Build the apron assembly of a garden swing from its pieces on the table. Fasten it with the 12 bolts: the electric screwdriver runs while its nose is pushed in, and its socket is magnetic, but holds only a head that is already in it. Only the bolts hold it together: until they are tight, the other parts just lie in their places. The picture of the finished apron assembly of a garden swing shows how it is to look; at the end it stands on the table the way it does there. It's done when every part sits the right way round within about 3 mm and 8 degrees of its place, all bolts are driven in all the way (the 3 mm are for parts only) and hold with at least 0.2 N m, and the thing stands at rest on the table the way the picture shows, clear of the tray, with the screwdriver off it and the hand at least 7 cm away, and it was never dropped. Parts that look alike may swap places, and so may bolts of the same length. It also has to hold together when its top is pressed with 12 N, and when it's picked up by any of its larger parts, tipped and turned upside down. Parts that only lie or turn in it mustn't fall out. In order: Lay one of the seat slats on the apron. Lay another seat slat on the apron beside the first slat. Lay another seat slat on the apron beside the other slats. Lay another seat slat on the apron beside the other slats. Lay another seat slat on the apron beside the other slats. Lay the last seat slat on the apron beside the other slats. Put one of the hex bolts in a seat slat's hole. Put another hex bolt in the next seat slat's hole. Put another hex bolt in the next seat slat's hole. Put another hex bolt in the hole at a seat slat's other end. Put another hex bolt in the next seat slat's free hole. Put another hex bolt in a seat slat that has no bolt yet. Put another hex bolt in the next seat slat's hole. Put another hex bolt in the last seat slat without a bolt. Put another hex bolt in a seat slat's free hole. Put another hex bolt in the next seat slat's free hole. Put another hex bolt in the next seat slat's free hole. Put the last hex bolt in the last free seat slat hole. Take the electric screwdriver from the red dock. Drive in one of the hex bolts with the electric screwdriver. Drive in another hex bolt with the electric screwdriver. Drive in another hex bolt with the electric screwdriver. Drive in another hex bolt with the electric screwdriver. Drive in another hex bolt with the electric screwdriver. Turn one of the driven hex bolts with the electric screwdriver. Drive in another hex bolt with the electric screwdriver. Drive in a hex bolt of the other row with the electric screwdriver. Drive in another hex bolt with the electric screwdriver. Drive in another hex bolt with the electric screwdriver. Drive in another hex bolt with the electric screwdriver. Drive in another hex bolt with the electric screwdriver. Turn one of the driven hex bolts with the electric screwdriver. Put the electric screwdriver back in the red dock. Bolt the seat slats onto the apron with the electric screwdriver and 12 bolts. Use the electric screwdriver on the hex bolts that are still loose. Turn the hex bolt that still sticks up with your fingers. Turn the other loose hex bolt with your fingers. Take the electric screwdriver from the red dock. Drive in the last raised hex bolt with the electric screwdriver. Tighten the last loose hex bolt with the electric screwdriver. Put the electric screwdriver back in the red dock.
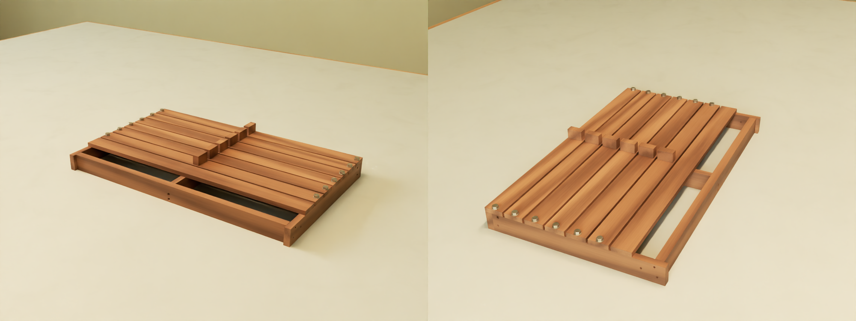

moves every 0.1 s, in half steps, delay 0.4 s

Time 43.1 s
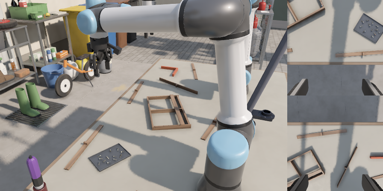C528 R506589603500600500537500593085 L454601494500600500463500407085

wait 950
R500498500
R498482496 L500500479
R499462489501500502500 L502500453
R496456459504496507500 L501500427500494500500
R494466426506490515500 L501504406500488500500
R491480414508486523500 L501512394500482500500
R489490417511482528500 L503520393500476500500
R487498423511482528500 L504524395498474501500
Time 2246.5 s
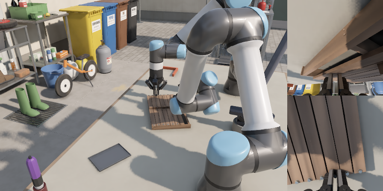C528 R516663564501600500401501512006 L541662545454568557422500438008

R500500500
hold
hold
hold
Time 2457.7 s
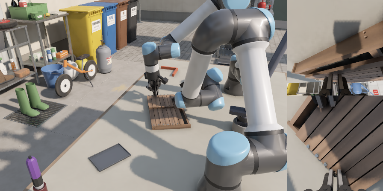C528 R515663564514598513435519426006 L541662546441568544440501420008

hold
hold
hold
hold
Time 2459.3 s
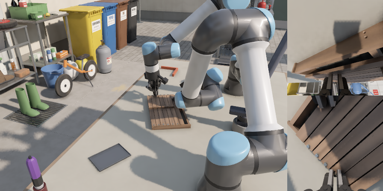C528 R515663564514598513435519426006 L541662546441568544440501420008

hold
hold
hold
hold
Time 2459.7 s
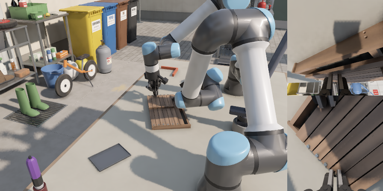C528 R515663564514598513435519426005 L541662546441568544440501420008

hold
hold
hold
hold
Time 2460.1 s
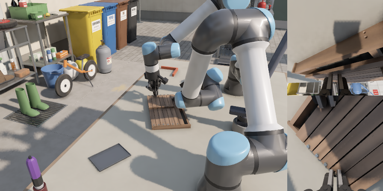C528 R515663564514598513435519426005 L541662546441568544440501420008

hold
R500502500
R500504500
hold
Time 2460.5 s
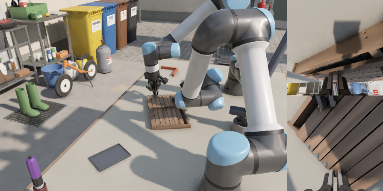C528 R515663564514598513435519426005 L541662546441568544440501420008

hold
hold
hold
hold
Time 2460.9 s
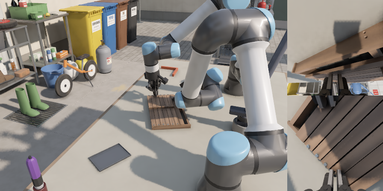C528 R515663564514598513435519426005 L541662546441568544440501420008

hold
hold
hold
hold
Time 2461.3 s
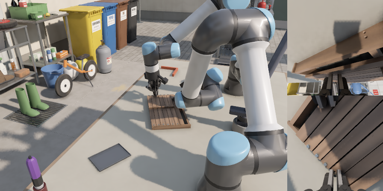C528 R515663564514598513435519426005 L541662546441568544440501420008

hold
hold
hold
R500504500501510502500
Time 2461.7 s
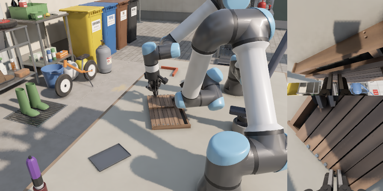C528 R515663564514598513435519426005 L541662546441568544440501420008

R500504500504524503500
R500504500505532504500
R500504500505534504500
R500504500505536504500
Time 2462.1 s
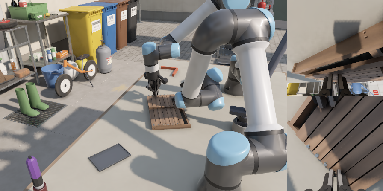C528 R515663564514598513433519428005 L541662546441568544440501420008

R500504500505536504500
R500504500506534506500
R500504500506534506500
R500504500503534505500
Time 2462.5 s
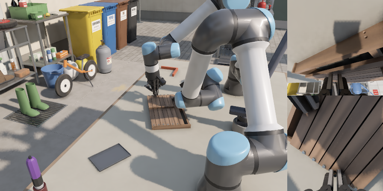C528 R515663564514598514417519448005 L541662546441568544440501420008

R500504500503534505500
R500504500505534504500
R500504500505534504500
R500504500505536504500
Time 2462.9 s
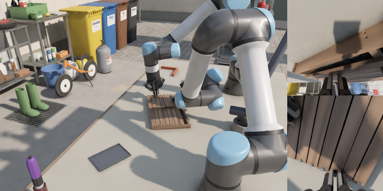C528 R515663564514598513406517471005 L541662546441568544440501420008

R500504500505536504500
R500504500505534504500
R500504500505534504500
R500504500503524505500
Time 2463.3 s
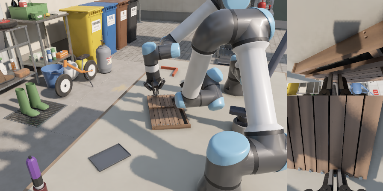C528 R515663564514598513401515497005 L541662546441568544440501420008

R500504500501510502500
hold
hold
hold
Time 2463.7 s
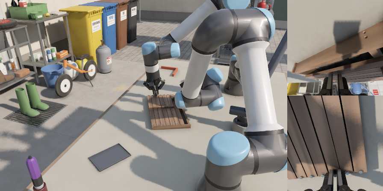C528 R515663564514598513402511519005 L541662546441568544440501420008

hold
hold
hold
hold
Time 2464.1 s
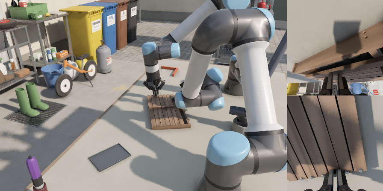C528 R515663564514598513403511520005 L541662546441568544440501420008

hold
hold
hold
hold
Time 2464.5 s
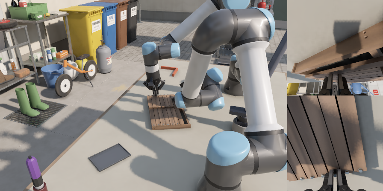C528 R515663564514598513403511520005 L541662546441568544440501420008

hold
hold
hold
hold
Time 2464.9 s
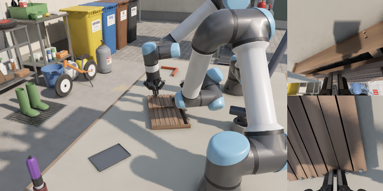C528 R515663564514598513403511520005 L541662546441568544440501420008

hold
hold
hold
hold
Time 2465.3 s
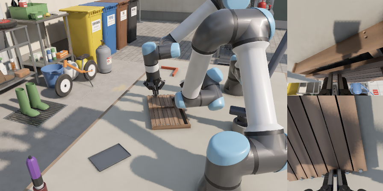C528 R515663564514598513403511520005 L541662546441568544440501420008

hold
hold
hold
hold
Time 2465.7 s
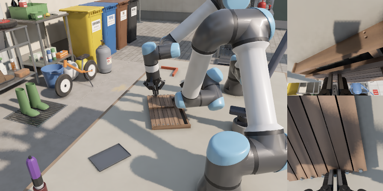C528 R515663564514598513403511520005 L541662546441568544440501420008

hold
hold
hold
hold
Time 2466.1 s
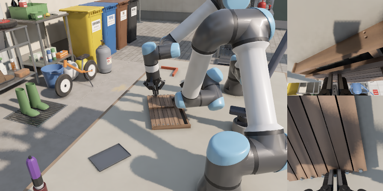C528 R515663564514598513403511520005 L541662546441568544440501420008

hold
hold
hold
hold
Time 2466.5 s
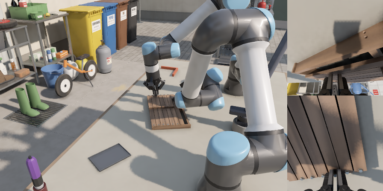C528 R515663564514598513403511520005 L541662546441568544440501420008

hold
hold
hold
hold
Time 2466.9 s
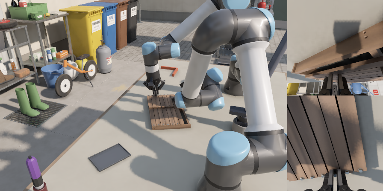C528 R515663564514598513403511520005 L541662546441568544440501420008

hold
hold
hold
hold
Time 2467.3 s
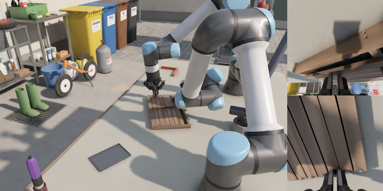C528 R515663564514598513403511520005 L541662546441568544440501420008

hold
hold
hold
hold
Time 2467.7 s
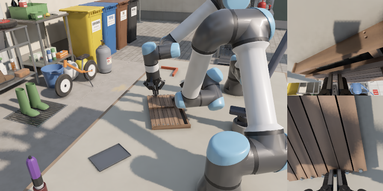C528 R515663564514598513403511520005 L541662546441568544440501420008

hold
hold
hold
hold
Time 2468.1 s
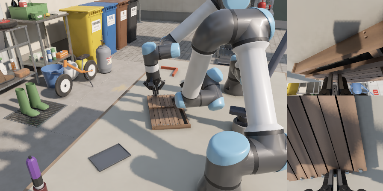C528 R515663564514598513403511520005 L541662546441568544440501420008

hold
hold
hold
hold
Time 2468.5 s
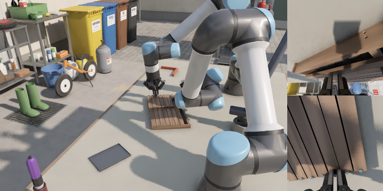C528 R515663564514598513403511520005 L541662546441568544440501420008

hold
hold
hold
hold
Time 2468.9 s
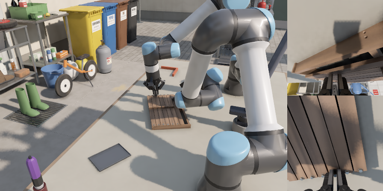C528 R515663564514598513403511520005 L541662546441568544440501420008

hold
hold
hold
hold
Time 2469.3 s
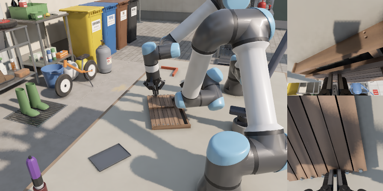C528 R515663564514598513403511520005 L541662546441568544440501420008

hold
hold
hold
hold
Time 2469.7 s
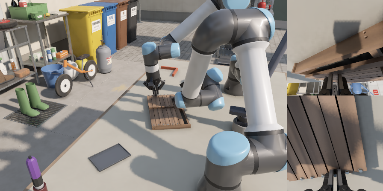C528 R515663564514598513403511520005 L541662546441568544440501420008

hold
hold
R500504500501506502500
R503504501504518503500
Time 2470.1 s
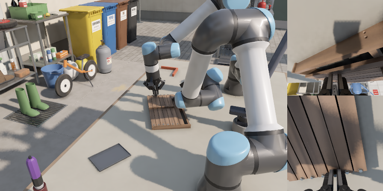C528 R515663564514598513403511520005 L541662546441568544440501420008

R503504501505530504500
R504504503505536504500
R504504503505538504500
R504504503505538504500
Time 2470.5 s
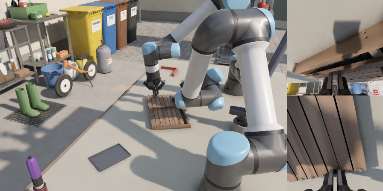C528 R515663564514598514404510526005 L541662546441568544440501420008

R504504503506536503500
R504504503506536503500
R504504503505536502500
R504504503505538502500
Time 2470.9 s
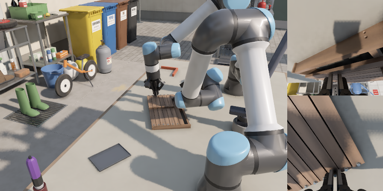C528 R515663564513598513414505551005 L541662546441568544440501420008

R504504503505538504500
R504504503505538504500
R504504503506536503500
R504504503506536503500
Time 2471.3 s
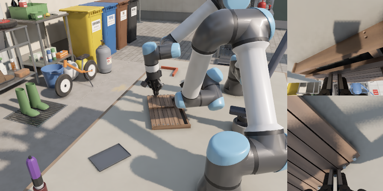C528 R515663564514598513431500572005 L541662546441568544440501420008

R504504503506538503500
R504504503505538502500
R504504503505536502500
R504504503506536503500
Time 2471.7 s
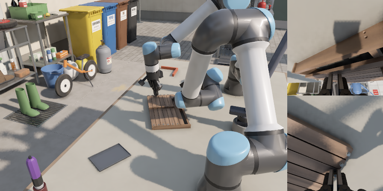C528 R515663564513598513453494588005 L541662546441568544440501420008

R504504503506538503500
R504504503506538503500
R504504503505536504500
R504504503505536504500
